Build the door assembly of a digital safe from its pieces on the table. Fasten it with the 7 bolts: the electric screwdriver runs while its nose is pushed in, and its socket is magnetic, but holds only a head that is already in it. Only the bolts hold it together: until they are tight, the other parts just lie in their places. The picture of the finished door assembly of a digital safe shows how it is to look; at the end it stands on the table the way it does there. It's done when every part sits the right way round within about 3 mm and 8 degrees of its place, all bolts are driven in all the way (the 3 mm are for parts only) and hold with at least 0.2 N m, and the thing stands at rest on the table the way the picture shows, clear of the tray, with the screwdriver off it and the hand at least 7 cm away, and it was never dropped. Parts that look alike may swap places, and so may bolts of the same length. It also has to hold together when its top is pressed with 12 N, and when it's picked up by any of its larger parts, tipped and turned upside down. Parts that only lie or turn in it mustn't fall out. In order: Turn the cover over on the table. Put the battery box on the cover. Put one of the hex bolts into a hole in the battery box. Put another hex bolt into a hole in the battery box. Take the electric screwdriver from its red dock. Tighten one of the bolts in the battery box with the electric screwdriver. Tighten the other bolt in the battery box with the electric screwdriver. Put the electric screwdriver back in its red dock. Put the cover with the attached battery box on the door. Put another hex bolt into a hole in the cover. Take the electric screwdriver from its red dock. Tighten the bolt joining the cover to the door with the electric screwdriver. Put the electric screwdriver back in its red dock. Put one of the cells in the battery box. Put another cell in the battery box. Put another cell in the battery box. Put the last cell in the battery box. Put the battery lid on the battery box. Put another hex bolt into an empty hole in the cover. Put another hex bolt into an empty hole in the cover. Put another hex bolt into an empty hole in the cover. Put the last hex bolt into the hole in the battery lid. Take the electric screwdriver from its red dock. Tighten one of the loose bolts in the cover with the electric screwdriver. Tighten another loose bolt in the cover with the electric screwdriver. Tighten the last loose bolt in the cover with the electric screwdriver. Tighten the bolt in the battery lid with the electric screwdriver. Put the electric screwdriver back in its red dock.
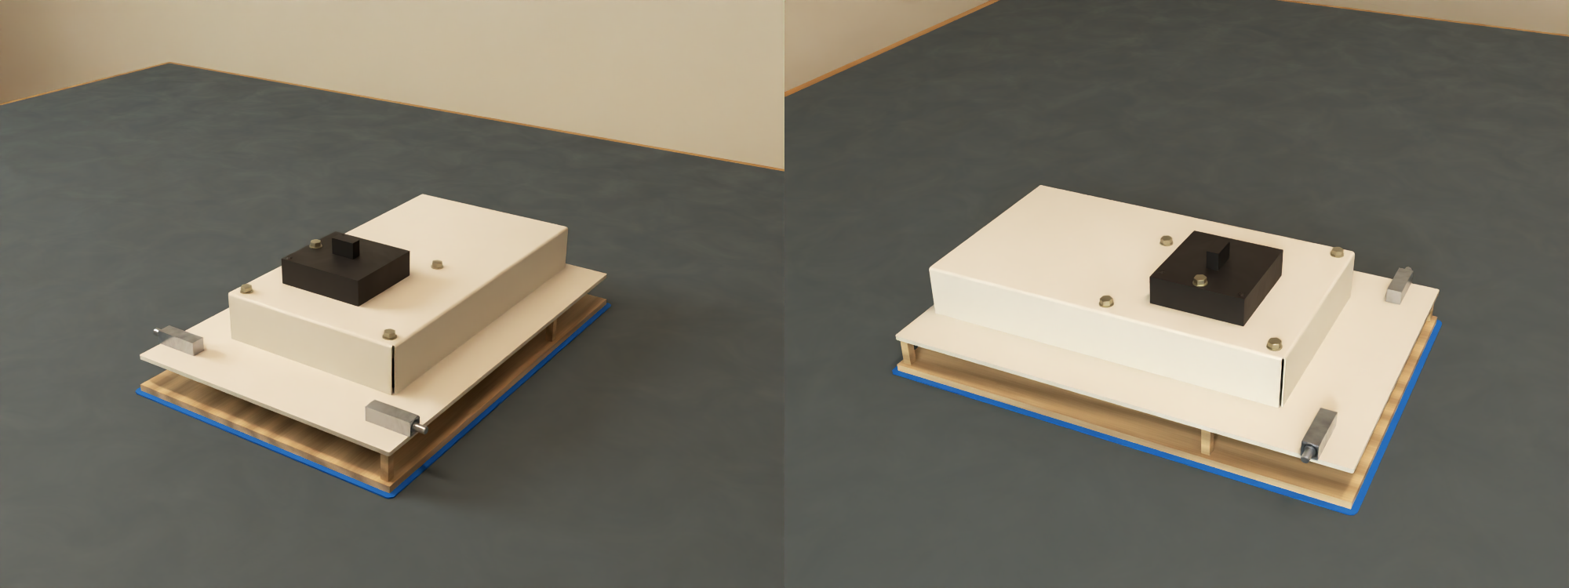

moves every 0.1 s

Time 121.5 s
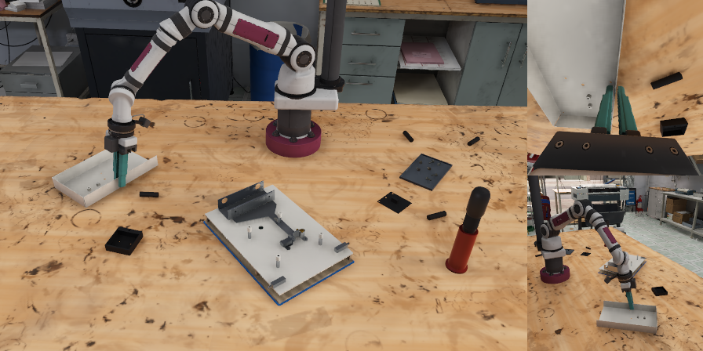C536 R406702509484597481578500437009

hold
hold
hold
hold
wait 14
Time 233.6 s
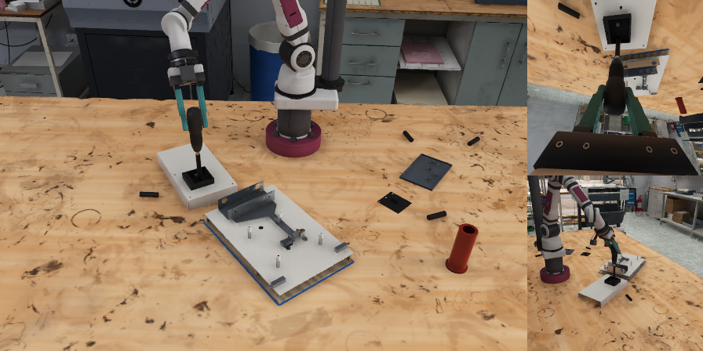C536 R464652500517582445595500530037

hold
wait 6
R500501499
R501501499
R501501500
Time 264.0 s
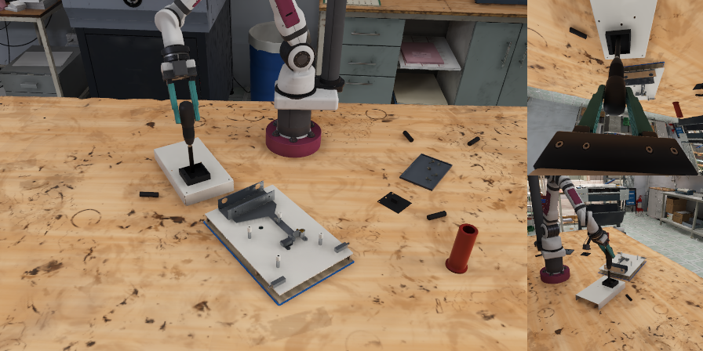C536 R457654512517582445595500530037

hold
R501504500
hold
hold
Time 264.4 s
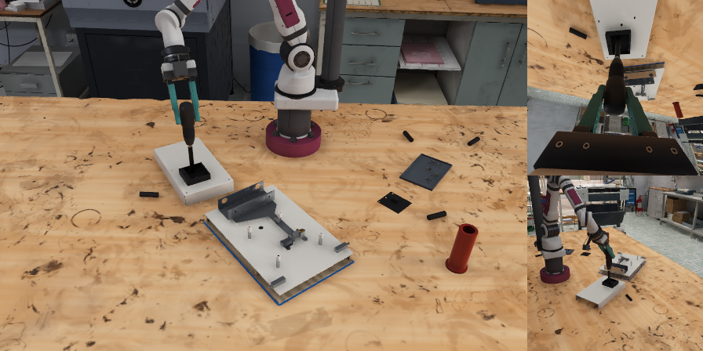C536 R458654512517582445595500530037

R500504499
hold
R501504500
R501504500
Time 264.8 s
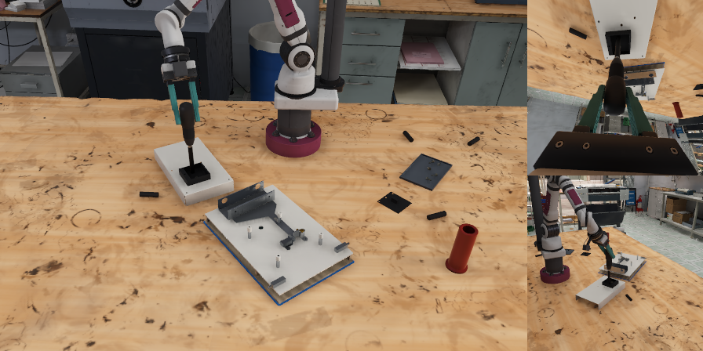C536 R458655512517582445595500530037

hold
hold
hold
hold
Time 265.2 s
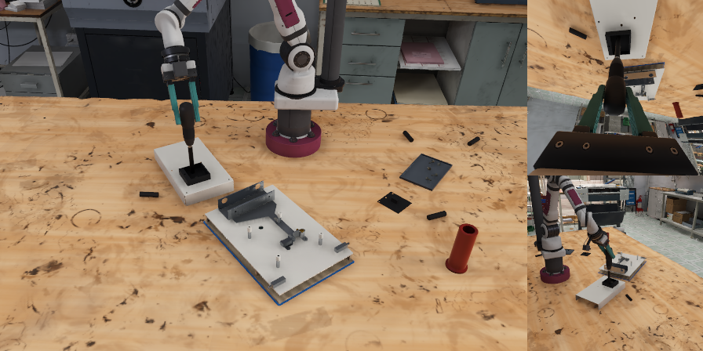C536 R458655512517582445595500530037

hold
hold
R500500500
R500497499
R502498496502500501500
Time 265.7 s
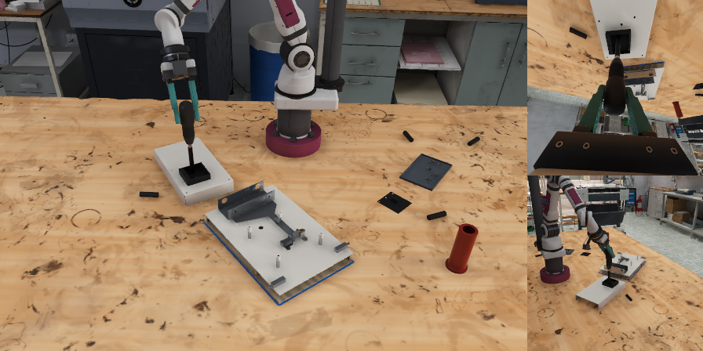C536 R458654511517582446595500530037

R504500493505500502500
R506500491506500503500
R506500491506500503500
R506500491507500503500
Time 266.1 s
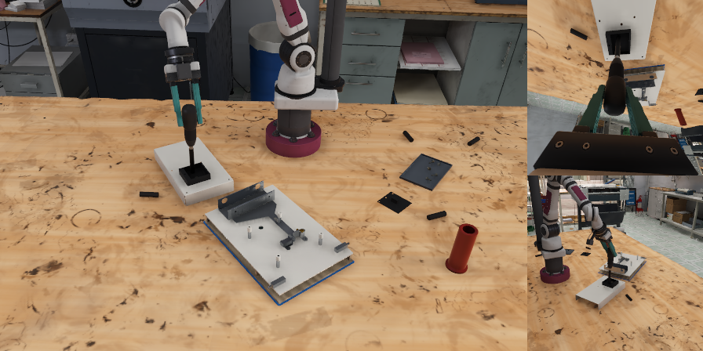C536 R460654508512588454595502530037

R506500490507500503500
R506501490507500504500
R506501489506500504500
R505501490505500503500
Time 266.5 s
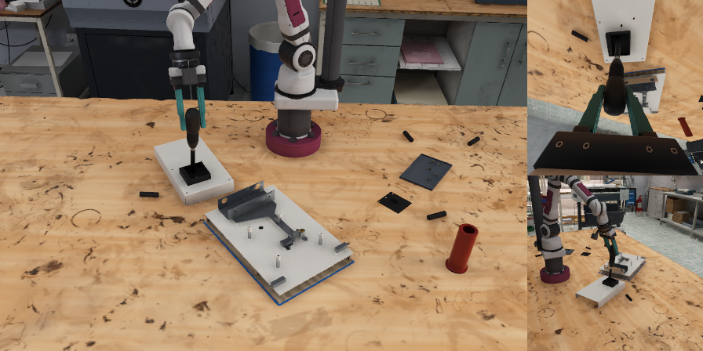C536 R462654503507593465595504530037

R504501492504500503500
R503502495
hold
hold
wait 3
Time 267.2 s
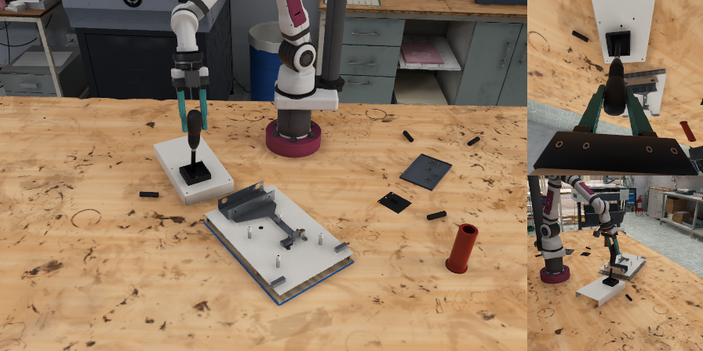C536 R463655502505595468595505530037

hold
hold
hold
hold
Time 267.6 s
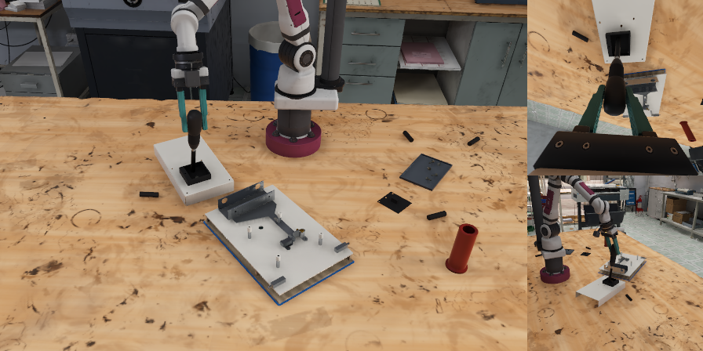C536 R463655502505595468595505530037

hold
hold
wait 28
R499501500
R498501502497500498500
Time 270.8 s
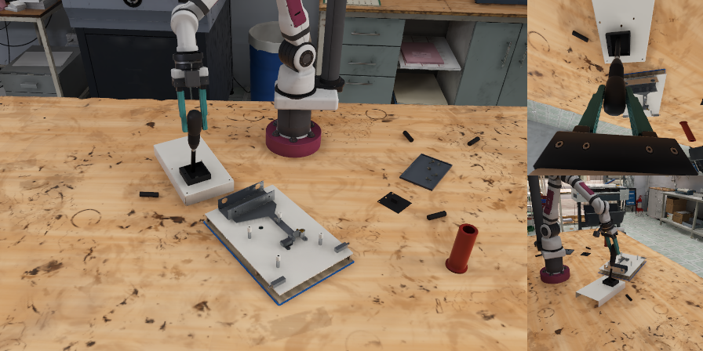C536 R463655502505594468595505530037

R497500504495500498500
R497499505494500497500
R497499506495500497500
R497499508497500497500
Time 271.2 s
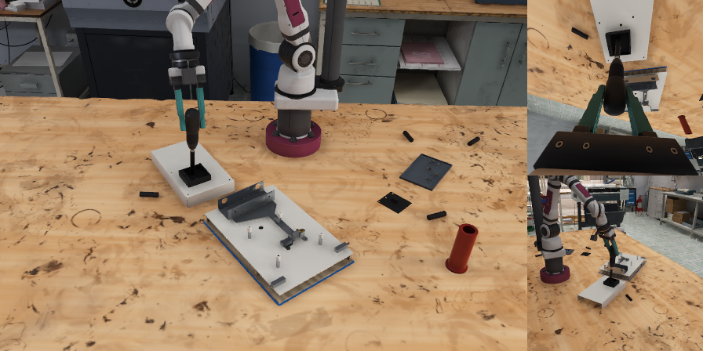C536 R461655504508591460595505530037

R497499508497500497500
R496499508498500497500
R496499508498500497500
R496499508497500497500
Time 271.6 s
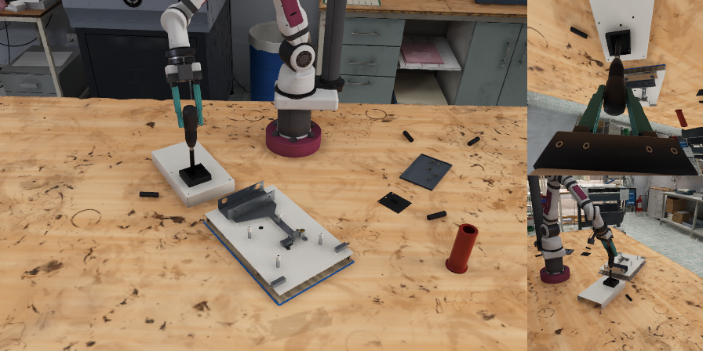C536 R460654507512588454595503530037

R497499508497501498500
R497499508497500497500
R496499508498500497500
R496499507499500497500
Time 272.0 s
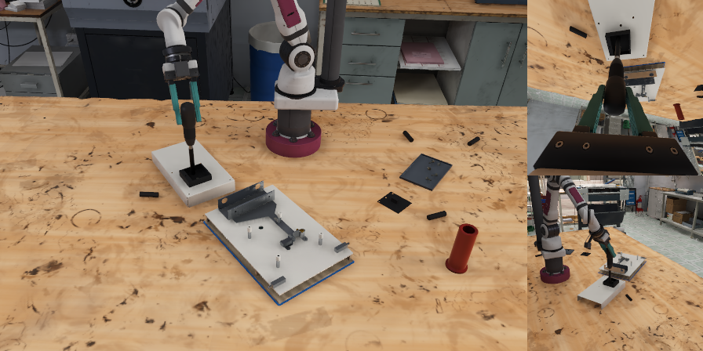C536 R458654510516583447595501530037

R498499505499500498500
R499499503
R500500501
R500502501
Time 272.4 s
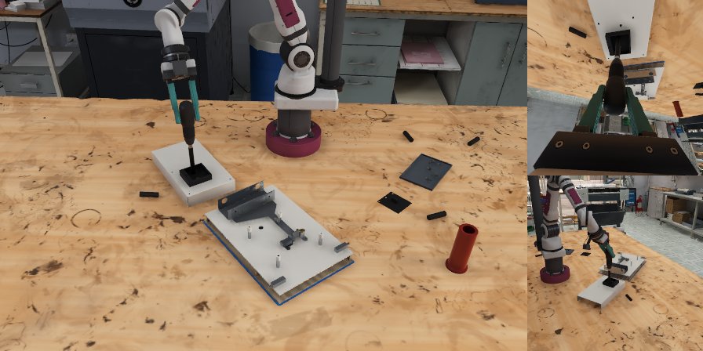C536 R458654511517582445595500530037

R500504501
R500506501
R500506501
hold
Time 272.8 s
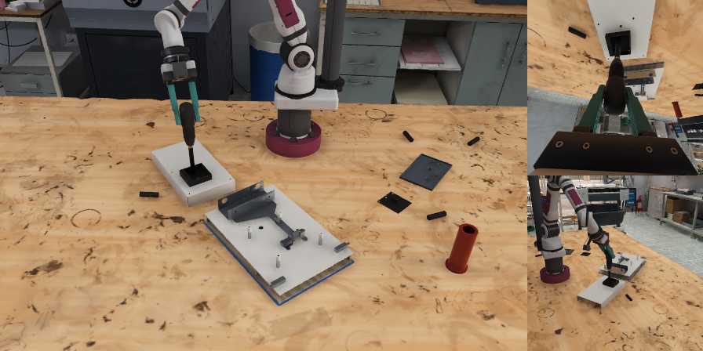C536 R458655511518582445595500531037

hold
hold
hold
hold
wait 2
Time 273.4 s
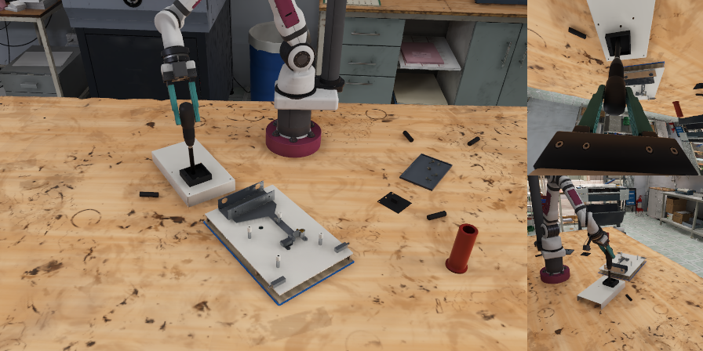C536 R458655511517582445595500530037

R501494500
R500477500
R500474501
R500484500
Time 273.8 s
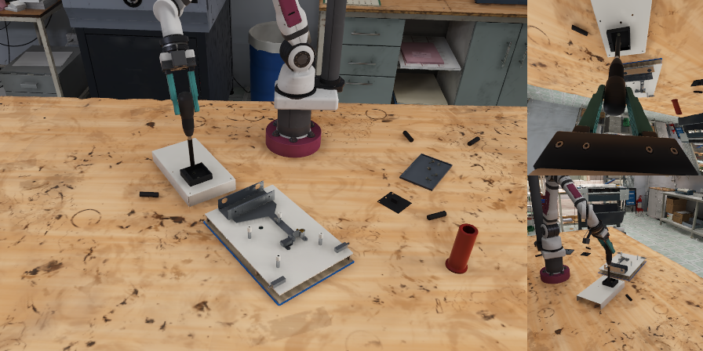C536 R458648512517583447595499530037

hold
hold
hold
R500499500499500500500
hold
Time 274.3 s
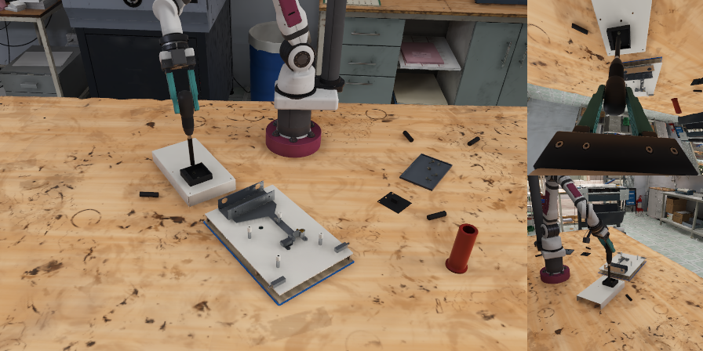C536 R458647511517582446595499530037

hold
R500500501
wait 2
R500499500
R500499500499500500500
hold
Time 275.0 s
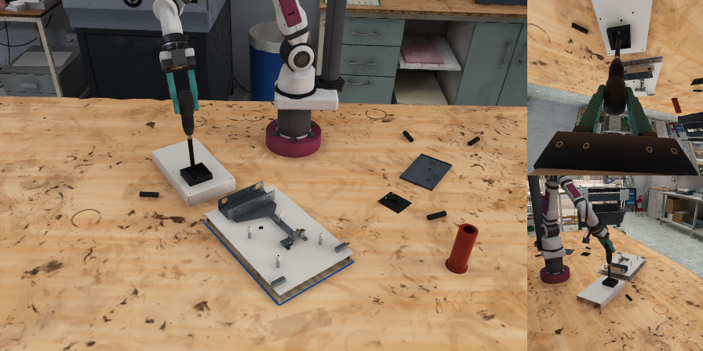C536 R458647511517582445595500530037

hold
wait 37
R500498499
R501493496
R503488490500499500500
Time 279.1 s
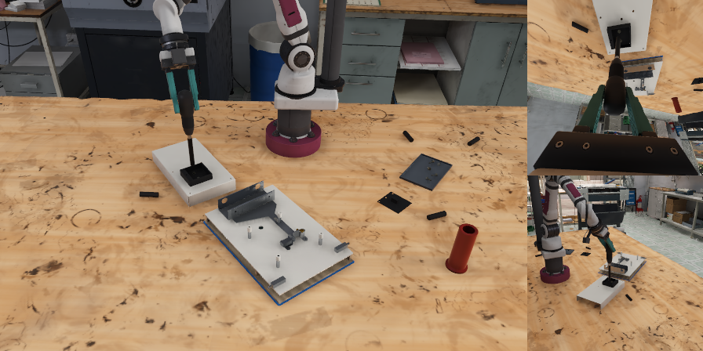C536 R458646511517582445595500530037

R509488477500496500500
R514491464499494500500
R519493457499494500500
R522492455499494500500
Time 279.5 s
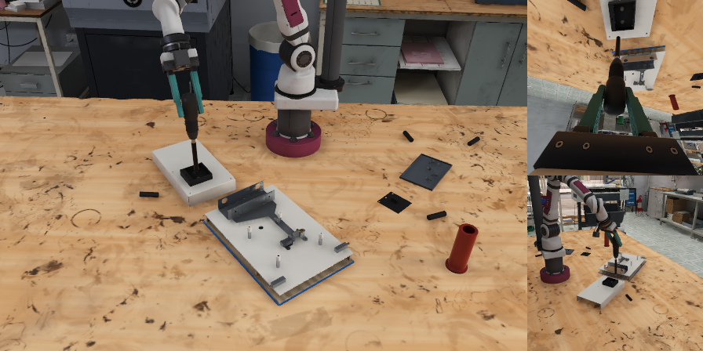C536 R463642497521582447593500537037

R525492456499494500500
R527493456499493500500
R528494458499493500500
R530494460498494499500
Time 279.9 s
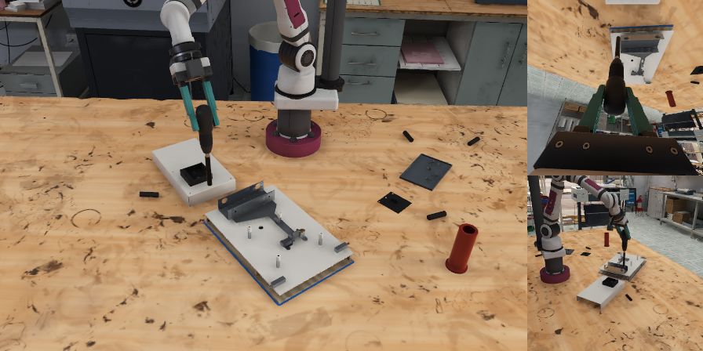C536 R474639478526583450589500546037

R533495462498494499500
R535495463499494499500
R538495465499495500500
R539494467499495500500
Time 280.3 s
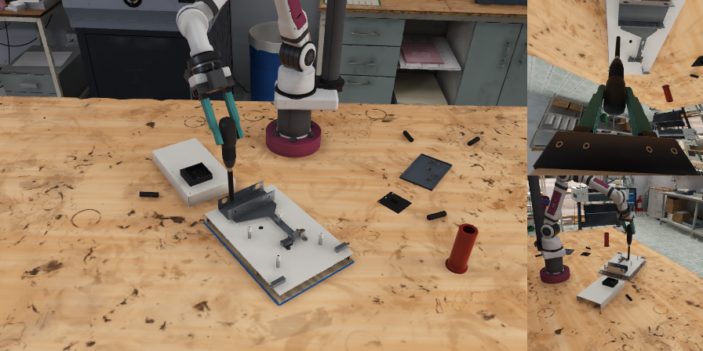C536 R489638462530582452585500553037

R541493469499494499500
R542494471499494499500
R543494473499494499500
R545494474499495499500
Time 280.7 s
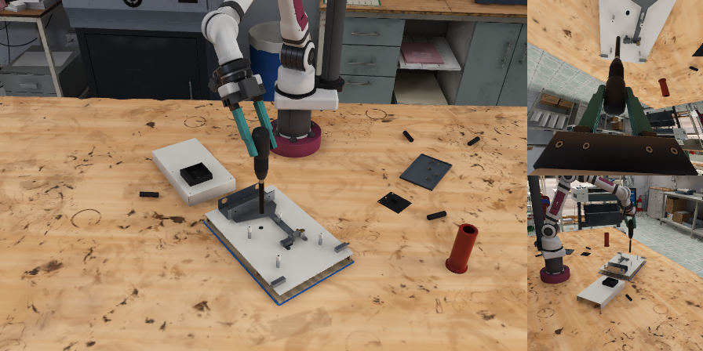C536 R507636450534582454580500560037

R546494476499495499500
R547494479499495500500
R547493481499495500500
R548494483500495499500
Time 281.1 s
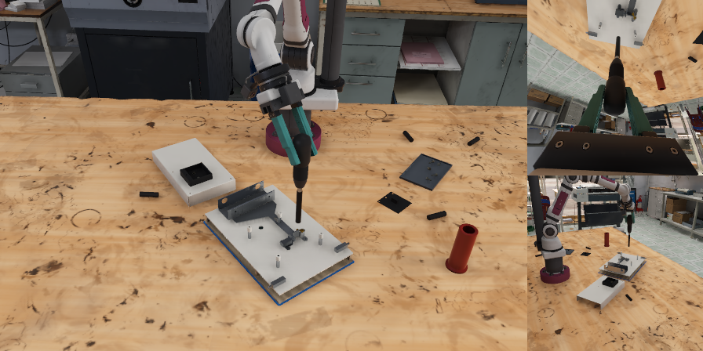C536 R524634441537582456576501565037

R549495485500494499500
R549495488499494499500
R550495490499495499500
R550495491499495499500
